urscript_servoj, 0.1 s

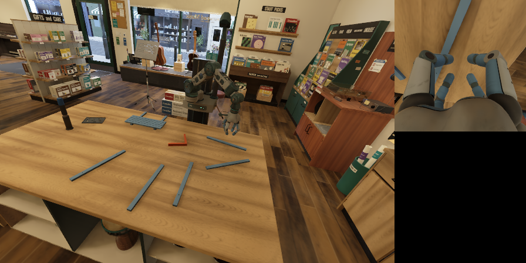R joints 2 -60 41 85 0 54 -94, 466 378 84, 0 0 -100, -88 47 0, 50, tips 0 -33 157, 34 0 158, 0 36 158, -34 0 157. Torso joints 559. Base. Camera 1578 340 695, -84 -16 -51, -24 96 10
servoj([0.0316, -1.0431, 0.7148, 1.4865, -0.0006, 0.9379, -1.6401])
rq_move(176)
set_thumb([0.000, -0.033, 0.157])
set_index([0.034, 0.000, 0.158])
set_middle([0.000, 0.036, 0.158])
set_ring([-0.034, 0.000, 0.157])
set_torso([0.559])
set_base([0.000, 0.000, 0.0000])

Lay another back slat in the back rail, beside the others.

servoj([0.0441, -1.0568, 0.7199, 1.4788, -0.0027, 0.9416, -1.9137])
rq_move(199)
set_thumb([0.000, -0.026, 0.155])
set_index([0.024, 0.000, 0.154])
set_middle([0.000, 0.024, 0.154])
set_ring([-0.024, 0.000, 0.153])
set_base([0.000, 0.000, -0.0001])
